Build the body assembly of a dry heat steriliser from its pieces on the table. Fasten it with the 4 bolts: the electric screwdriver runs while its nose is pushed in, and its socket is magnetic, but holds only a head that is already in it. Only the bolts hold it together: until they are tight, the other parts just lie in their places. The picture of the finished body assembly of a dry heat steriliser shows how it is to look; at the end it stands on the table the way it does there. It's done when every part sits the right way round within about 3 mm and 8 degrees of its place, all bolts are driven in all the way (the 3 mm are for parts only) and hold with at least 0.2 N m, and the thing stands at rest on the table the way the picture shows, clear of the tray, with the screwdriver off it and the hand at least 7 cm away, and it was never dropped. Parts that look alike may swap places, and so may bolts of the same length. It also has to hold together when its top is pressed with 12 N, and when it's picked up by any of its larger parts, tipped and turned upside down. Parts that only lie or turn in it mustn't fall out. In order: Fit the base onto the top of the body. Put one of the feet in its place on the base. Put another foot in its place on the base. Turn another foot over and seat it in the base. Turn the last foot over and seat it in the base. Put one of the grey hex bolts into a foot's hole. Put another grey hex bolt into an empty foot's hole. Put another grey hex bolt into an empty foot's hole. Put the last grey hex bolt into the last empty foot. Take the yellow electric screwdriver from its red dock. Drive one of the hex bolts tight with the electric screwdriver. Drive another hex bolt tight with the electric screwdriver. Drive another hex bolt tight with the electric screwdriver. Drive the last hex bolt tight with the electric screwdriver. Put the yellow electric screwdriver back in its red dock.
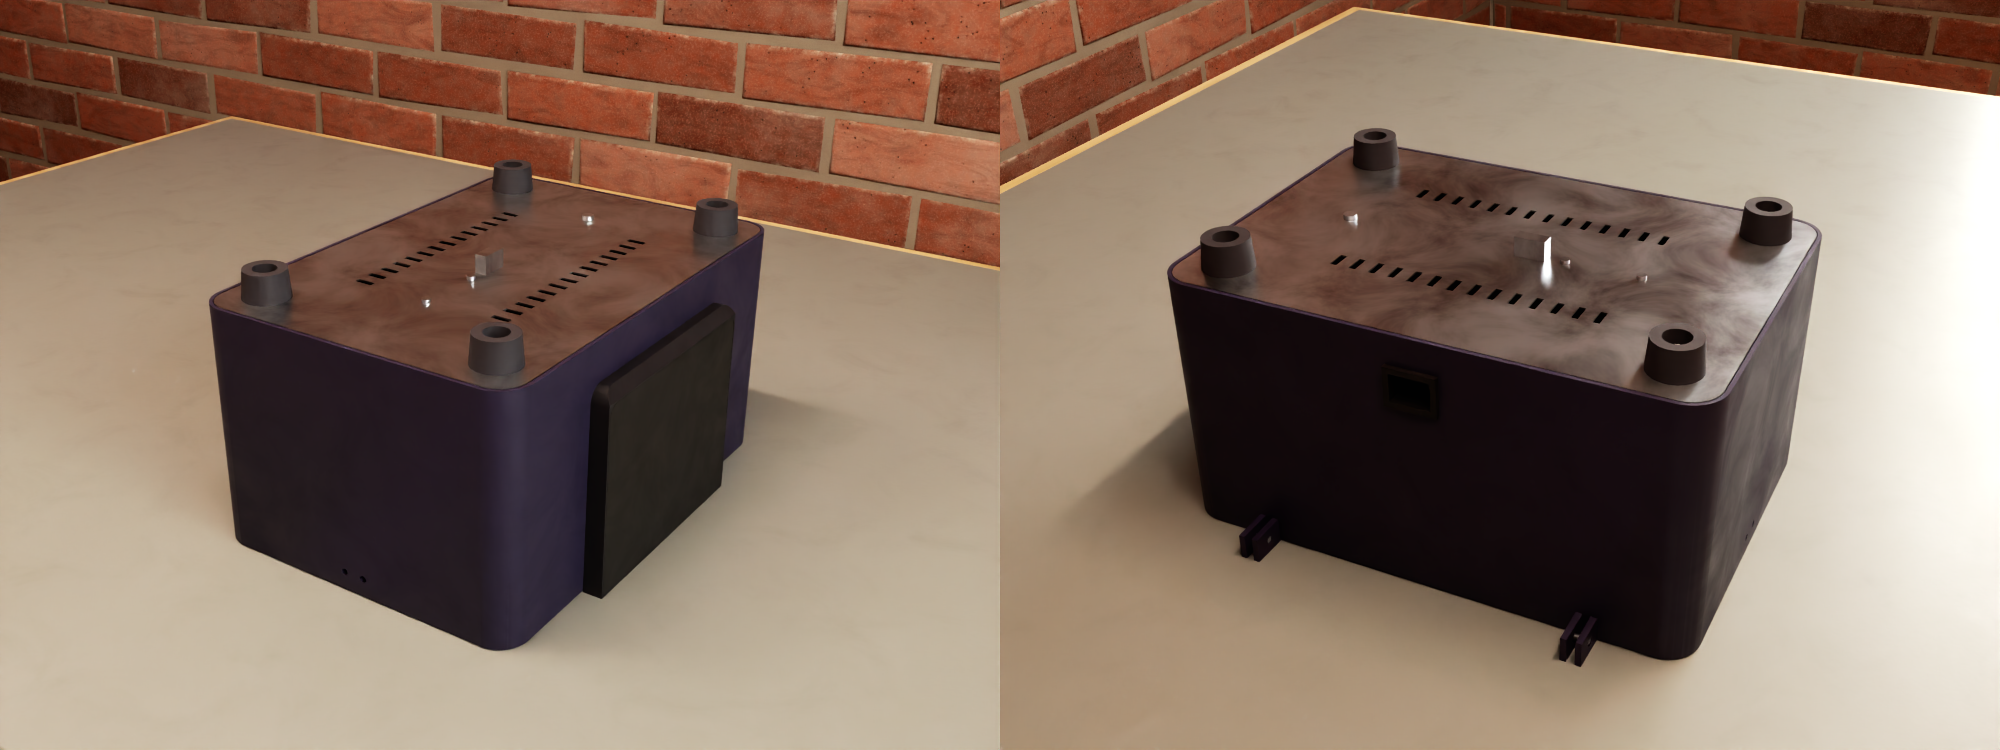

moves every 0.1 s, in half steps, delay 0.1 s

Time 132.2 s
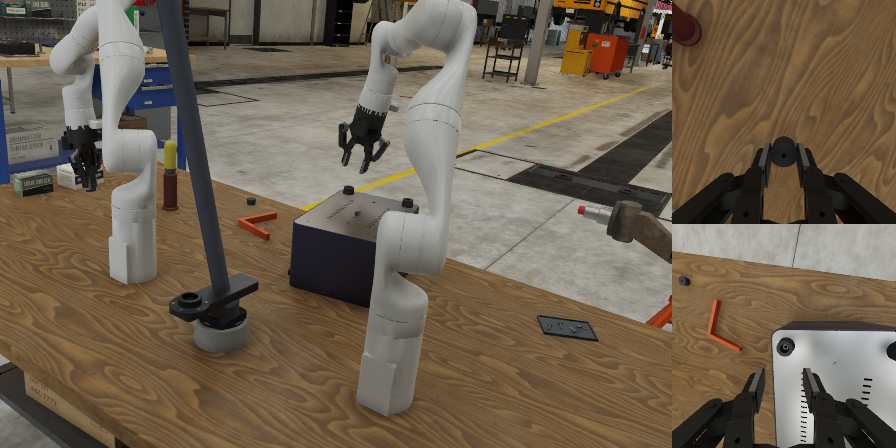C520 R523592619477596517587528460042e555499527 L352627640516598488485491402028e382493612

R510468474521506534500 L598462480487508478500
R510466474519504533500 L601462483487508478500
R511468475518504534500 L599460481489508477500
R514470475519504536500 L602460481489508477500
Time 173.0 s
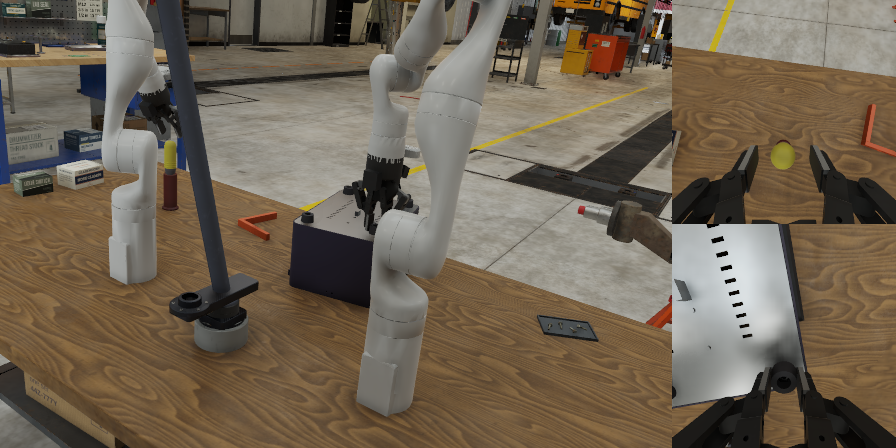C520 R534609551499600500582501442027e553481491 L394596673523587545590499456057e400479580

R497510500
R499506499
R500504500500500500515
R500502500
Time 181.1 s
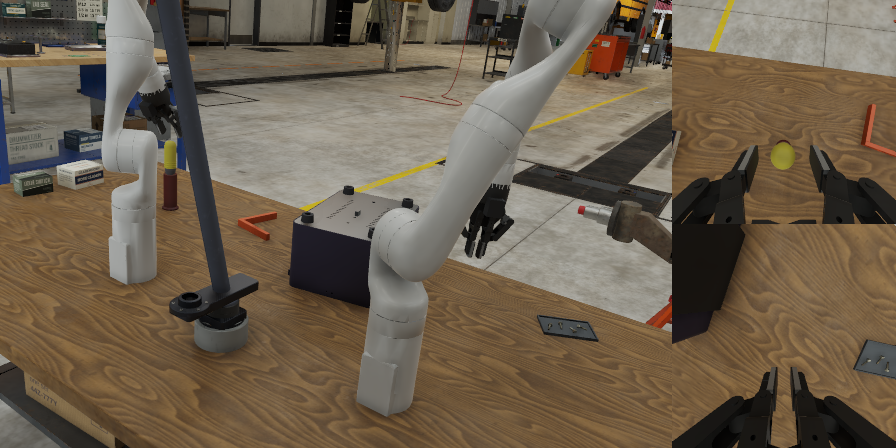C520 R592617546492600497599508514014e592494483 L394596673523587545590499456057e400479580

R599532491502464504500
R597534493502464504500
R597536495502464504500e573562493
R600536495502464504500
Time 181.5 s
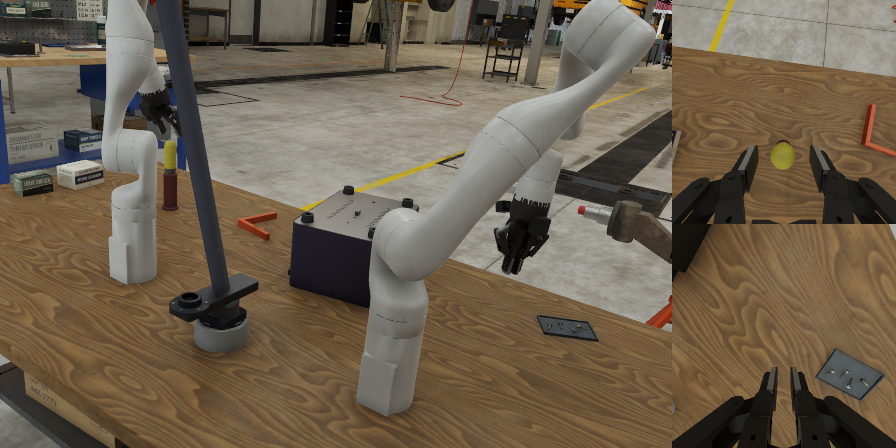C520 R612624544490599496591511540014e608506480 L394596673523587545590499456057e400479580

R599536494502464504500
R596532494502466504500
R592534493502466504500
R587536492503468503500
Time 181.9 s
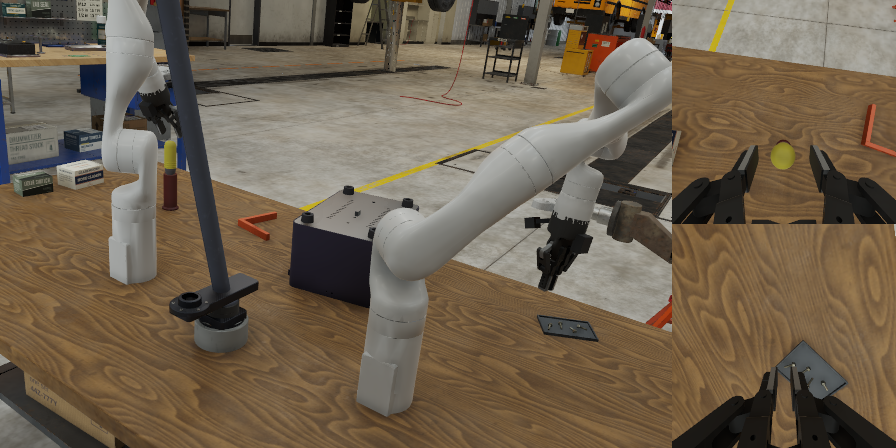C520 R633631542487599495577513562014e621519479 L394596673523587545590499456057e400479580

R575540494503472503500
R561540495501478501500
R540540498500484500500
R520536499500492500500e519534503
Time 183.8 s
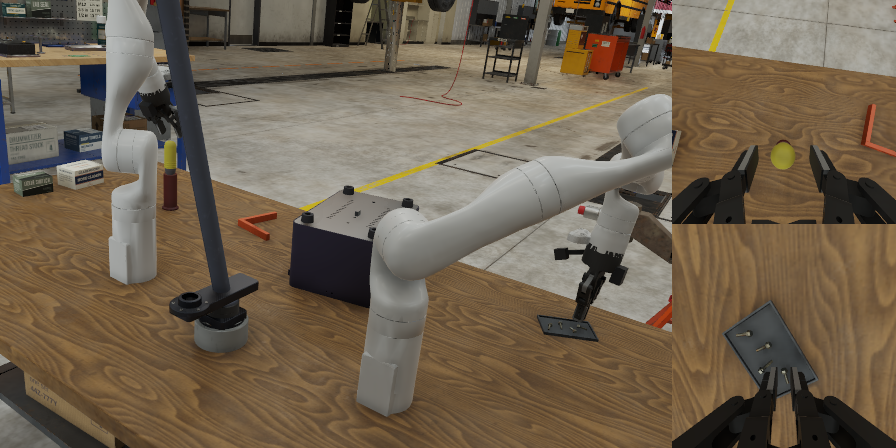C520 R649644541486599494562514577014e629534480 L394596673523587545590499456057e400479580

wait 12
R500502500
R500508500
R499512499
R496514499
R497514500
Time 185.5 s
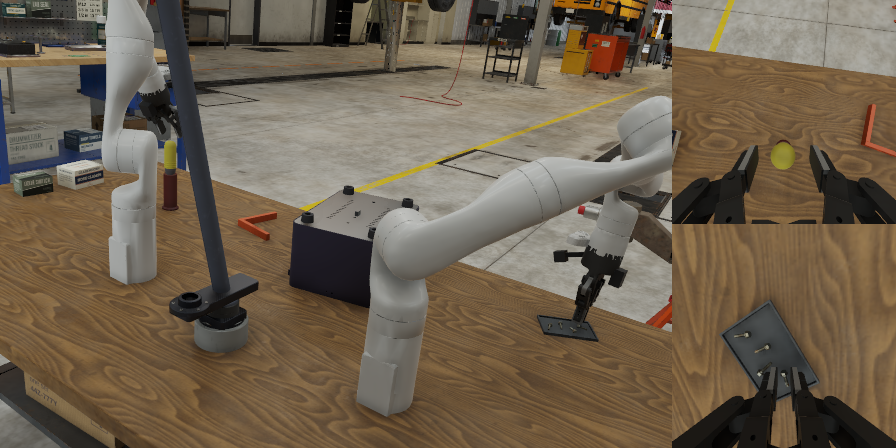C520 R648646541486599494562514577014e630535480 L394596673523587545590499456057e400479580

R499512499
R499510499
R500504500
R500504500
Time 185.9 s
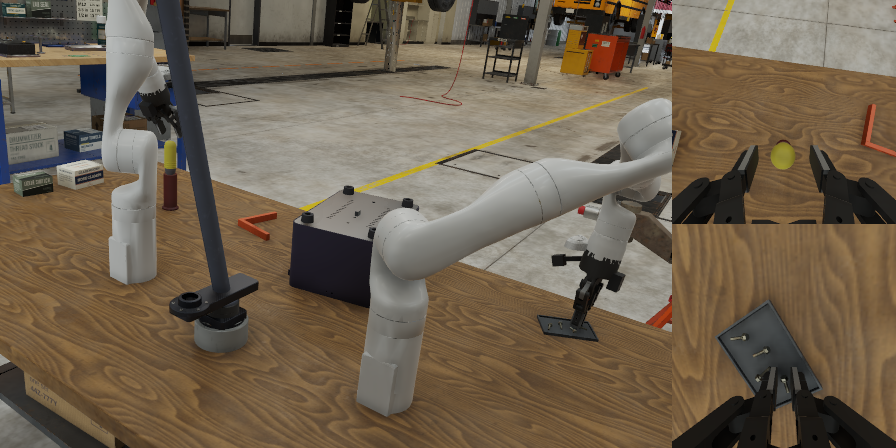C520 R648649540486599493562514577014e630536481 L394596673523587545590499456057e400479580

hold
R500502500500500500494
hold
hold
hold
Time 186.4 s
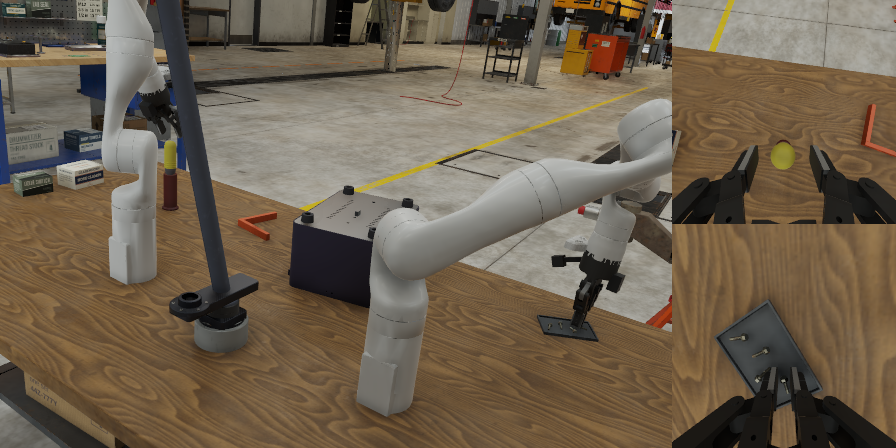C520 R648649540486599493562514577009e630536481 L394596673523587545590499456057e400479580

hold
hold
R500502500500500500497
hold
hold
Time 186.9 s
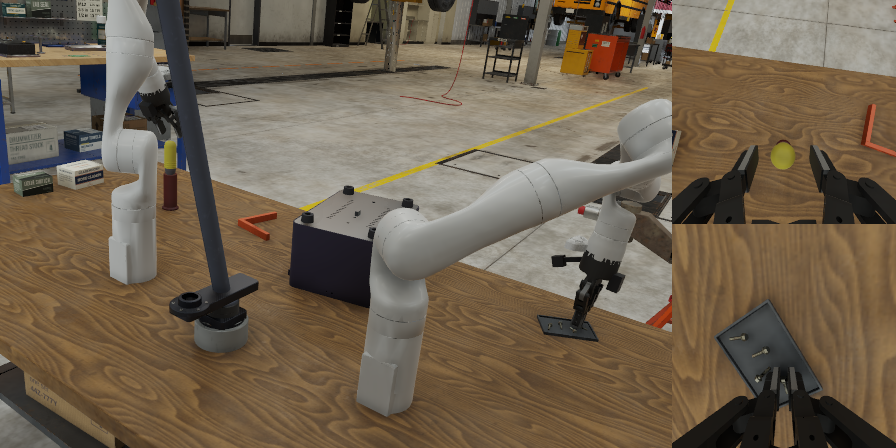C520 R648649540486599493562514577008e630536481 L394596673523587545590499456057e400479580

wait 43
R500500500
R500498500
R500494500
R500482500
R499468501
R493458505501500501500
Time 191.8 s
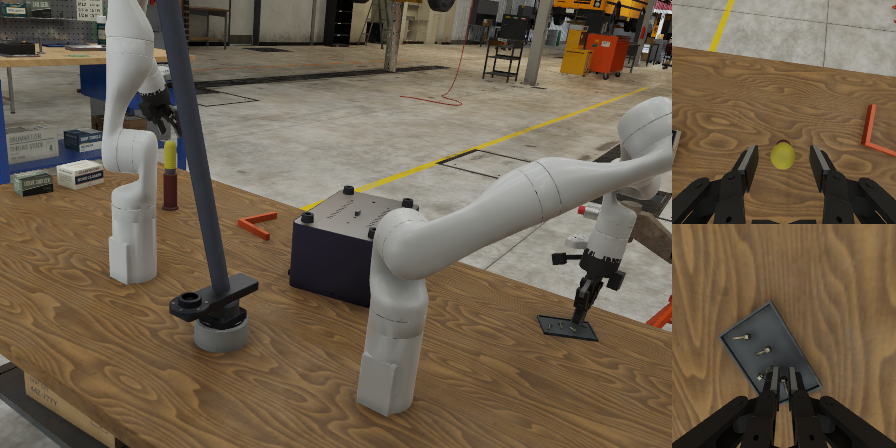C520 R648645541486599494562514577008e629533480 L394596673523587545590499456057e400479580

R486454509503500505500
R473454519506500511500
R457458531510500516500
R437462543513500522500
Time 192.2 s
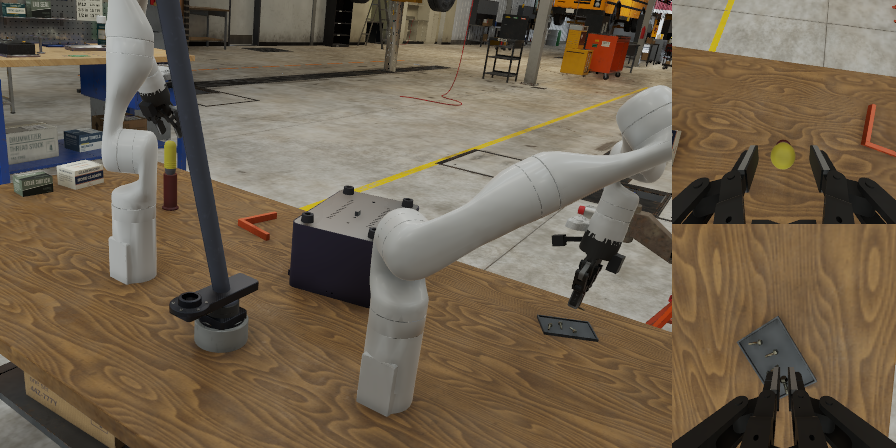C520 R642636545479598498561514578008e628530479 L394596673523587545590499456057e400479580

R427462553517500526500e509512490
R421462559519500527500
R416464559519500530500
R415462563520500531500
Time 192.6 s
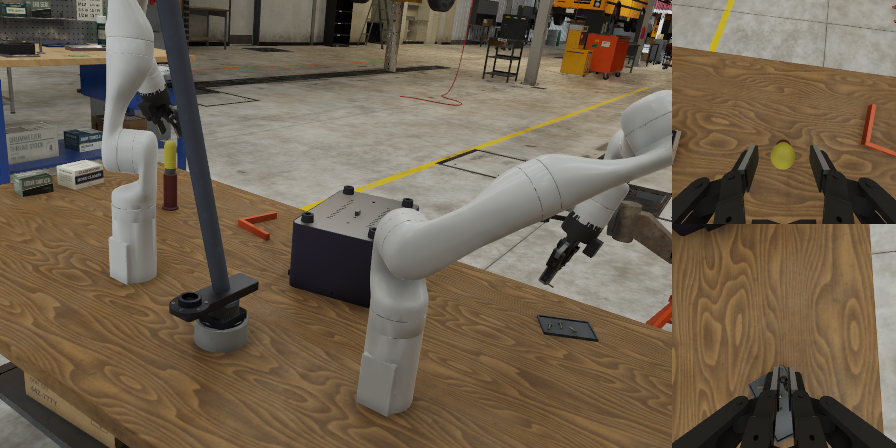C520 R626627557462592510558515580008e629533477 L394596673523587545590499456057e400479580

R419462562520500531500
R420460563519502530500e518534497
R419462562519502530500
R419462562522500530500
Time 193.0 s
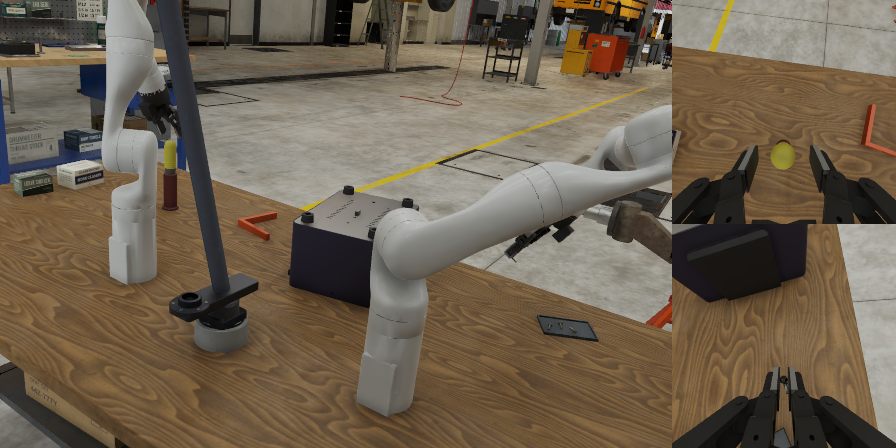C520 R609619570444579523556516582008e632539478 L394596673523587545590499456057e400479580

R420464560522500530500
R419462562522500530500
R419462562520500529500
R417462560520502529500
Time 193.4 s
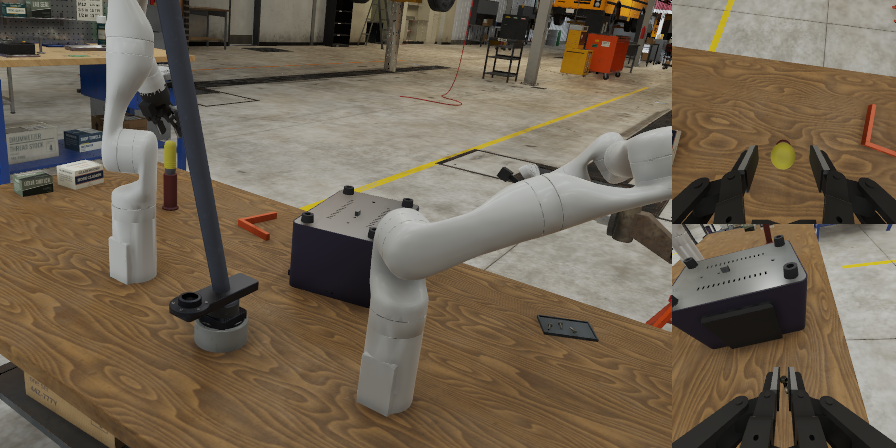C520 R593611583429562533552514584008e635547480 L394596673523587545590499456057e400479580

R414462558522502530500
R417460557522502530500
R417458560520502529500
R421462559520502529500e510574528
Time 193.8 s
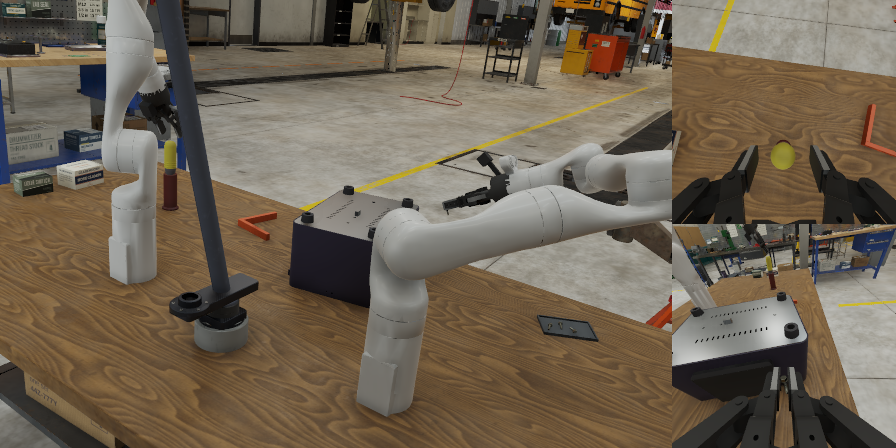C520 R575602595419541542550512585008e638557484 L394596673523587545590499456057e400479580

R425468554520502529500
R436480545517502526500
R446490537514502520500
R465508525509502514500
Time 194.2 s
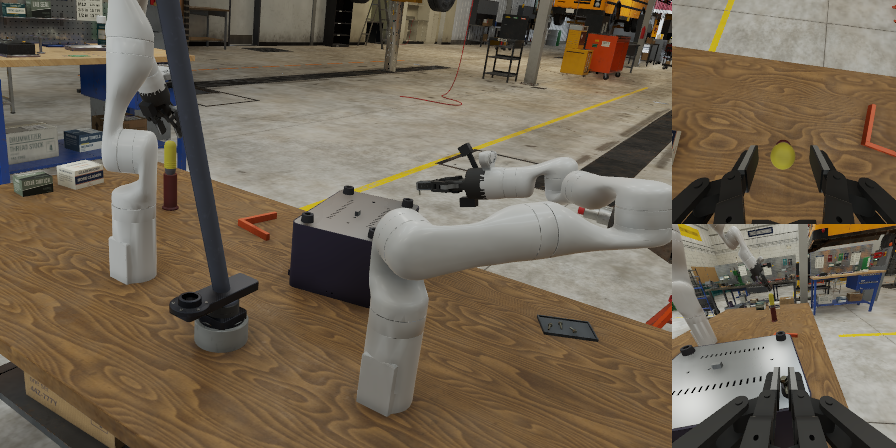C520 R562597605414521546549511587008e639572490 L394596673523587545590499456057e400479580

R478516515506502508500
R491518508
R496516502501500501500
R500510500
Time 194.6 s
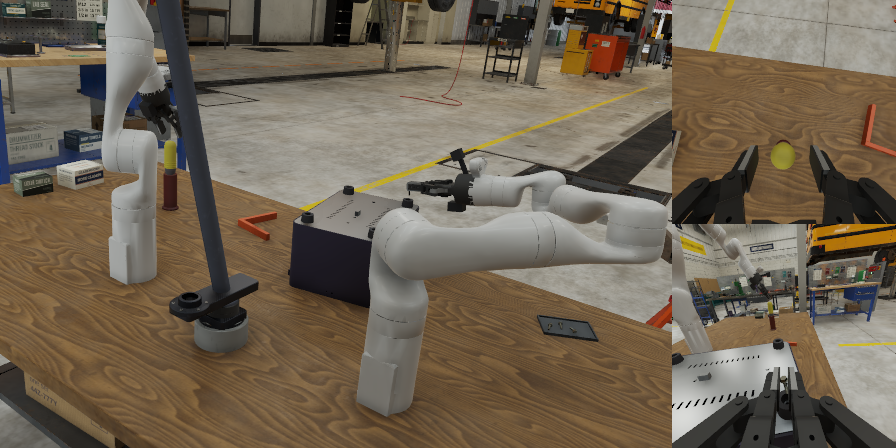C520 R559600607413516547549510587008e639578492 L394596673523587545590499456057e400479580

hold
hold
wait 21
R499504499
R499510499
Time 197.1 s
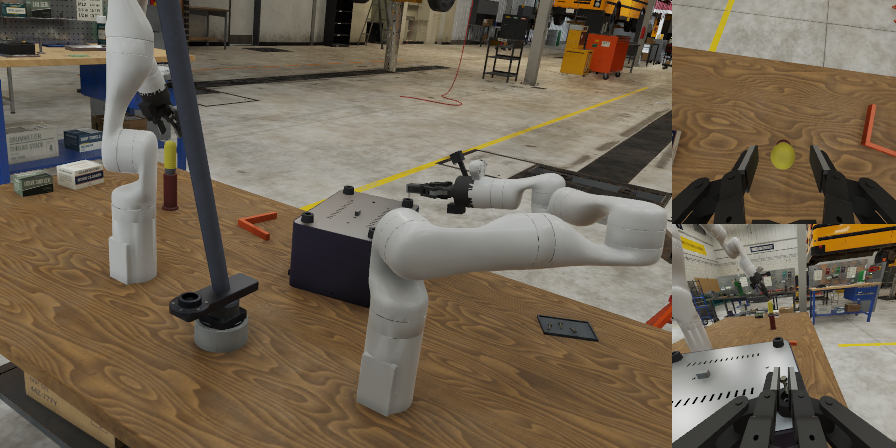C520 R559601607413516547549510587008e639579492 L394596673523587545590499456057e400479580

R499514499
R500514500
R500512500
R500512500
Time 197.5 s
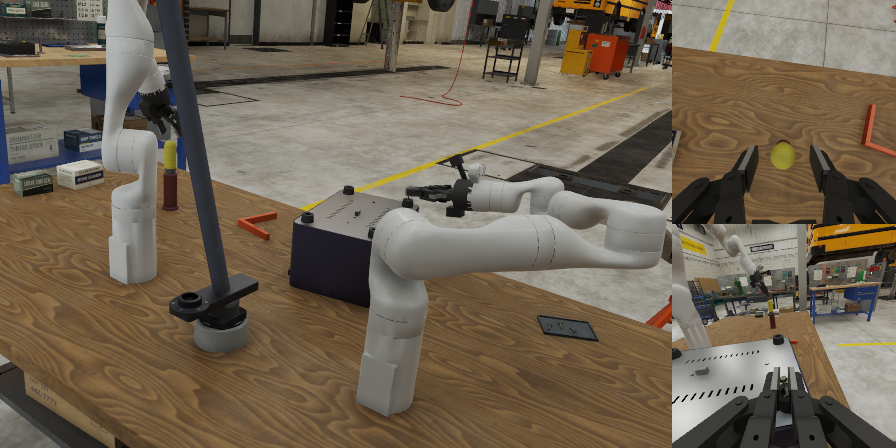C520 R559604607413516547549510587008e639581492 L394596673523587545590499456057e400479580

R500508500
R500506503
R499502501
R499502499
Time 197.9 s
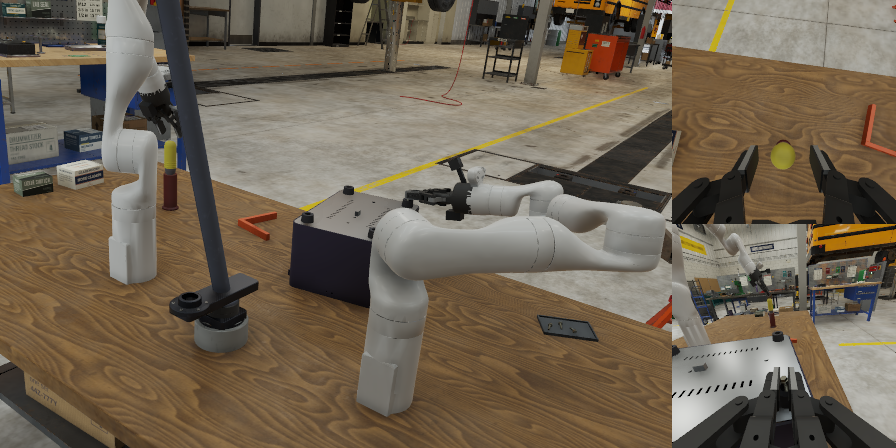C520 R559605607413516547549510587008e639582492 L394596673523587545590499456057e400479580

R498502496
R503500497
R503500500
R503500503
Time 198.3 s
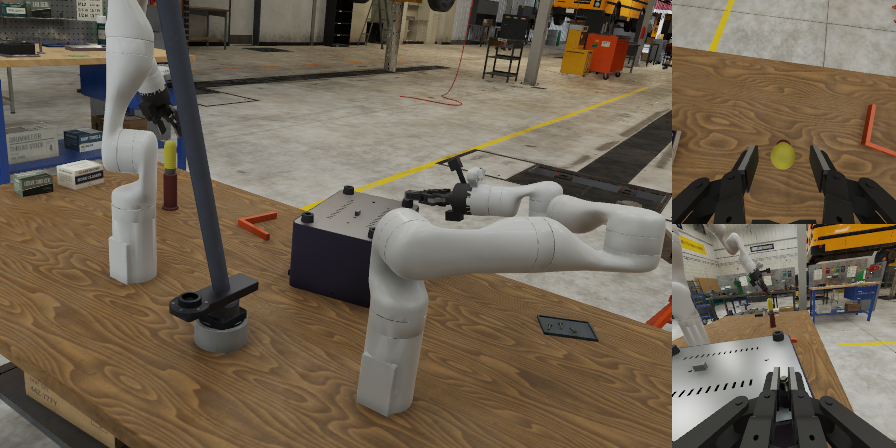C520 R559605607413516547549510587008e639582492 L394596673523587545590499456057e400479580

R497500503
R494500500
hold
R499502499
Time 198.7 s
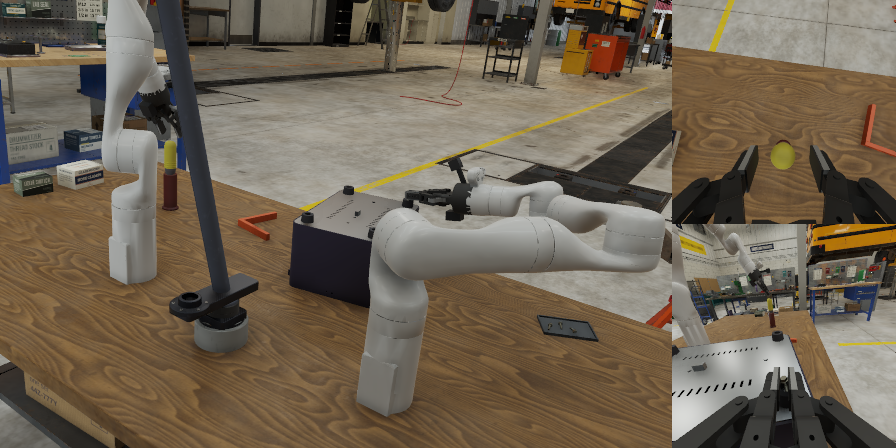C520 R558605607413516547549510587008e639582492 L394596673523587545590499456057e400479580

hold
hold
hold
hold
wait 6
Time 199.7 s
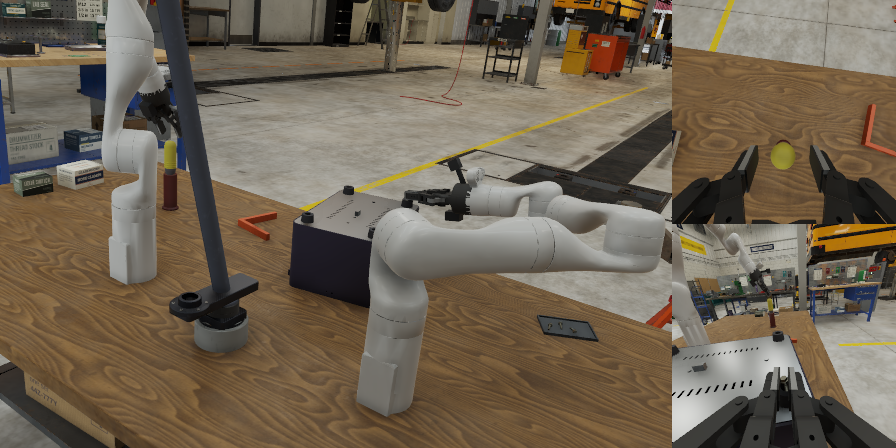C520 R558605607413516547549510587008e639582492 L394596673523587545590499456057e400479580

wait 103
R500502500500500500506
hold
hold
hold
R501502501
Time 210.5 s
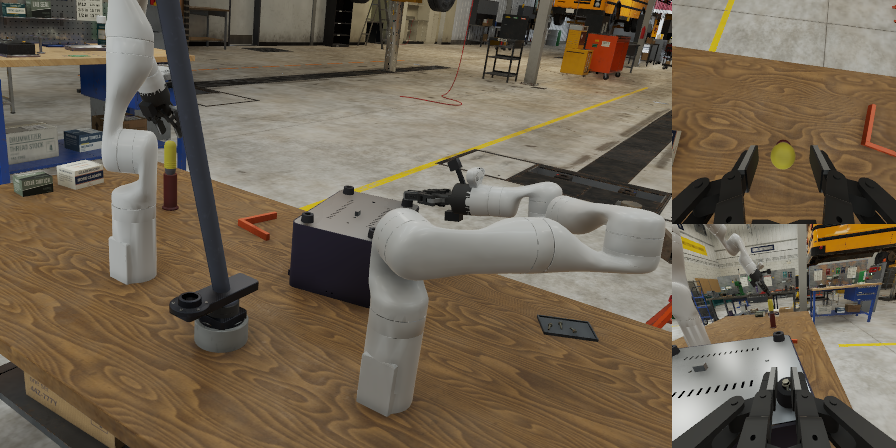C520 R558605607413516547549510587014e639583492 L394596673523587545590499456057e400479580

hold
R501500501
R501496501
R501486501
R501472501
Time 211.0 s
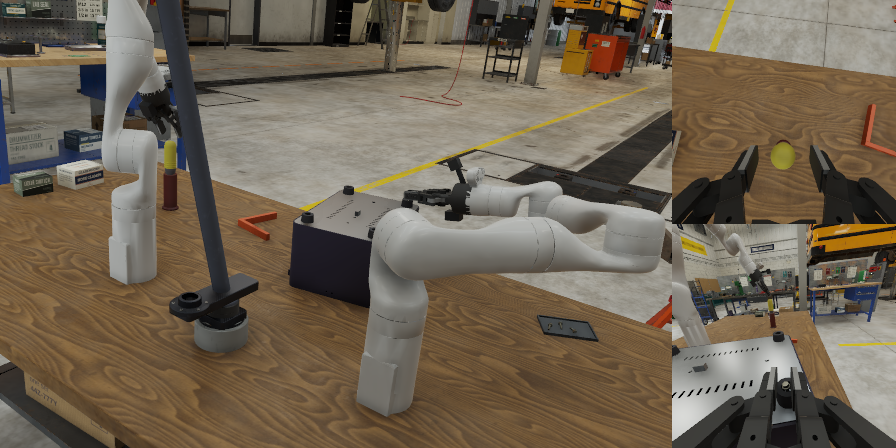C520 R558604607413516547549510587014e639582492 L394596673523587545590499456057e400479580

R504466498497500497500
R511470494493500496500
R520480486488502495500
R531494477483502493500
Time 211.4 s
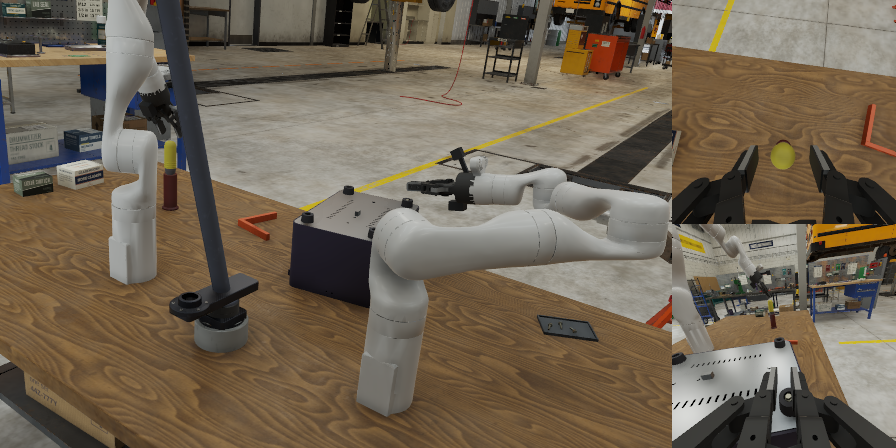C520 R561599606414520547550513586014e639573491 L394596673523587545590499456057e400479580

R542508468475504489500
R551520460469506486500
R555526456467506486500
R557530457465506485500
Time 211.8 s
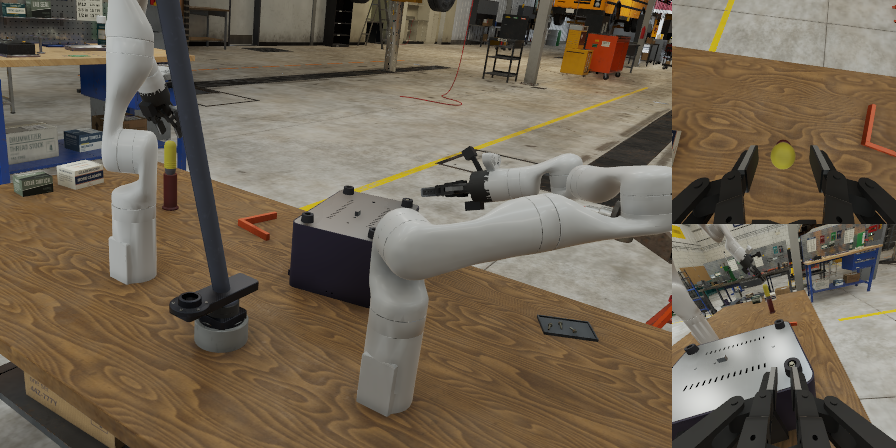C520 R570602598418537544555526580014e638558485 L394596673523587545590499456057e400479580

R557530457466508484500
R555530456466510484500
R557530454468510482500
R557530454468510482500
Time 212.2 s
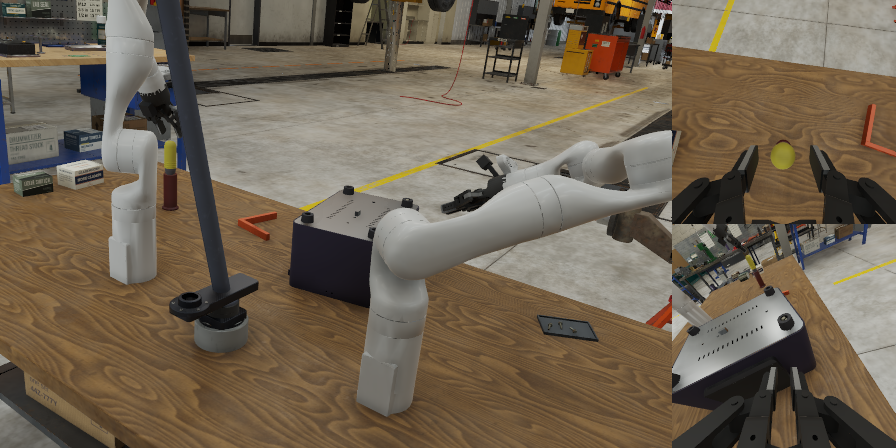C520 R582608588426555538563537568014e634544482 L394596673523587545590499456057e400479580

R560530457468512482500
R560530454468514482500
R558530455471514482500e476452497
R558530455472514480500
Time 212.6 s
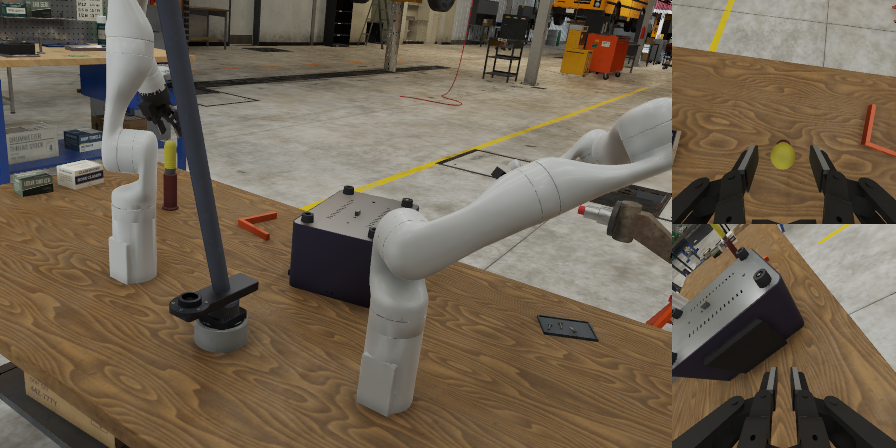C520 R595615579437572531574542552014e629533481 L394596673523587545590499456057e400479580

R557532457470516479500
R554530457470518479500
R555530456473518479500
R558528455475518477500
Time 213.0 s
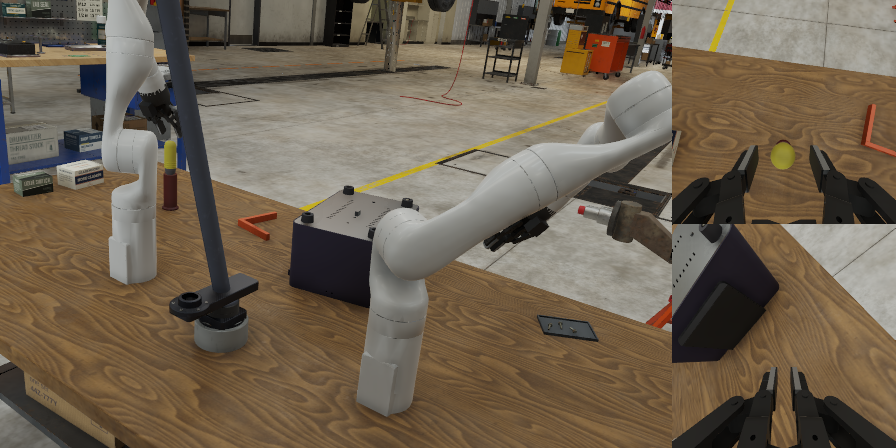C520 R607622569452585522585540533014e623524482 L394596673523587545590499456057e400479580

R557526457475518477500e475470513
R557528457475518477500
R561528455477520477500
R557526454477520477500
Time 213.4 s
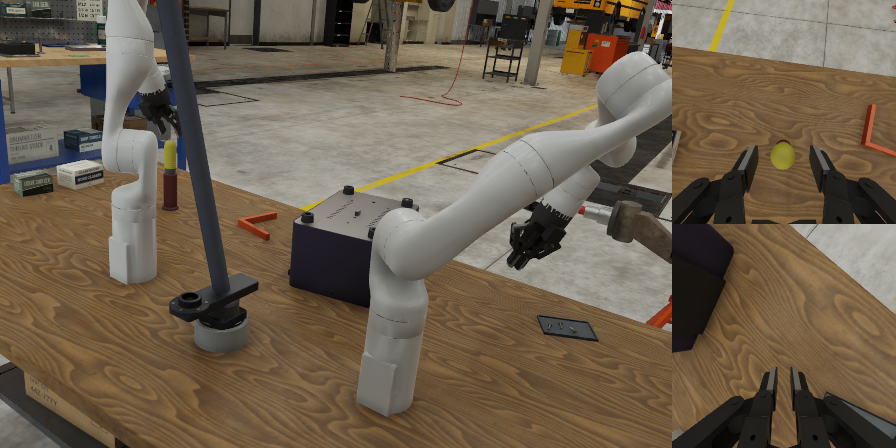C520 R619628560468594512594531514014e618518484 L394596673523587545590499456057e400479580

R558524453479522476500
R557524454480522474500
R560524454480520474500
R554528457482518476500
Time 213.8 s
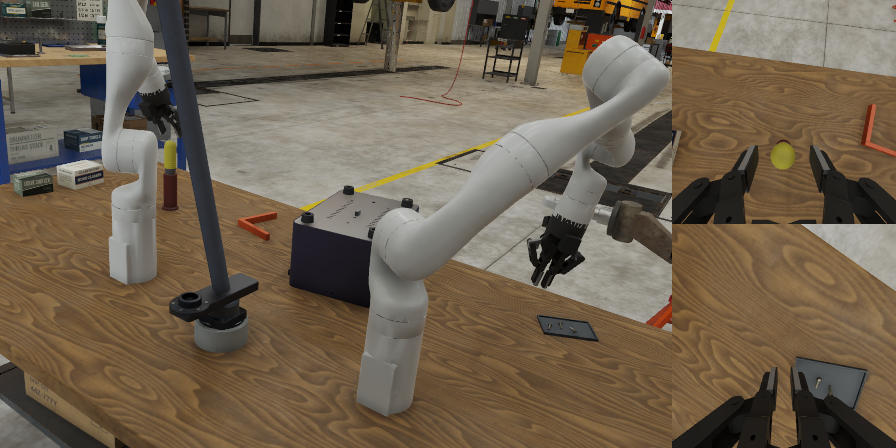C520 R631633550485599501599515495014e613513488 L394596673523587545590499456057e400479580

R549532463486518477500
R537536474489514482500
R525538484492508488500
R512536489495504493500
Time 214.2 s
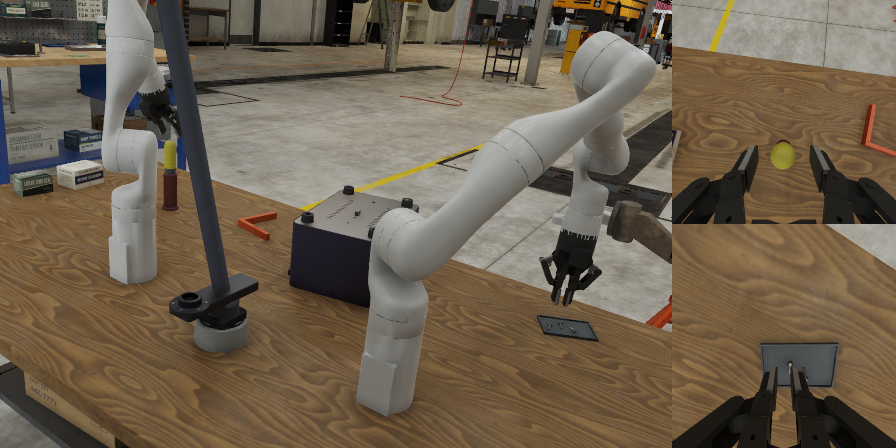C520 R640640544497600493599502484014e611513493 L394596673523587545590499456057e400479580

R502530494498502496500
R500520500
R500510500
R500504500
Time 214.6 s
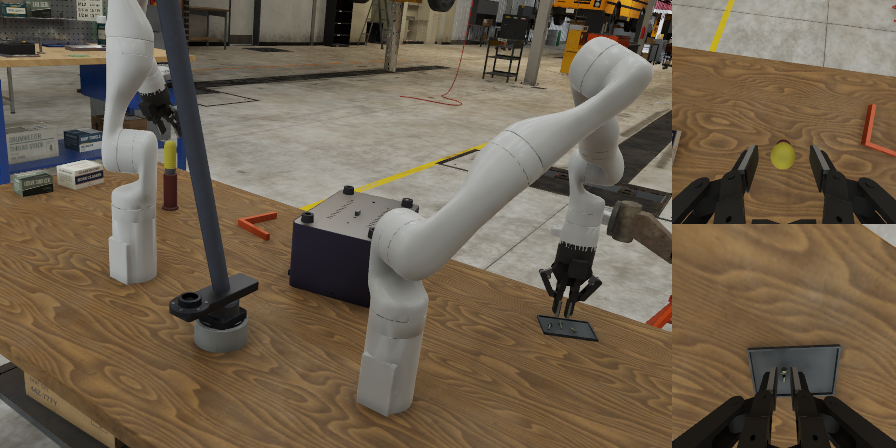C520 R640645543499600492599500483015e612515495 L394596673523587545590499456057e400479580

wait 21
R500502500
R500504500
R500506500
R500510500
